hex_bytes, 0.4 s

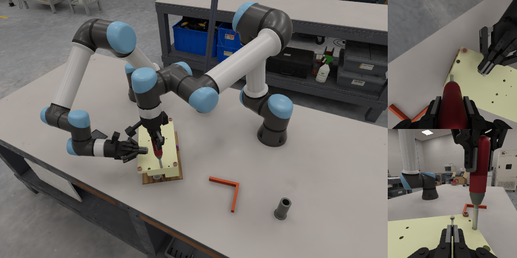R -239 769 675, 99 12 0, 0 2 -100, 2. L -158 661 621, 0 100 1, -51 -1 86, 34. Camera 911, -2 69 72, 100 2 0

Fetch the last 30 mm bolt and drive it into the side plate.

82B84E894858863798FFF7FE7FE80D8008007FFB8A
